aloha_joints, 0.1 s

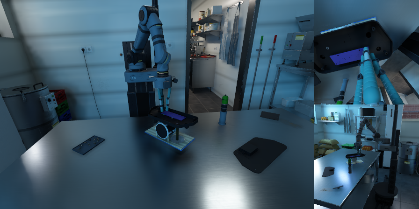R joints -4 -30 32 130 -6 21 46, 457 171 147, 0 0 -100, -30 -95 0, 21. Torso joints 812. Base. Camera 1294 107 512, -93 3 -37, 5 100 -5
[-0.070, -0.522, 0.565, 2.262, -0.100, 0.361, 0.811, 0.16, 0.812, 0.000, 0.000, 0.000]

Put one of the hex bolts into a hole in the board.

[-0.001, -0.531, 0.587, 2.168, -0.120, 0.444, 0.449, 0.09, 0.812, 0.000, 0.000, 0.000]
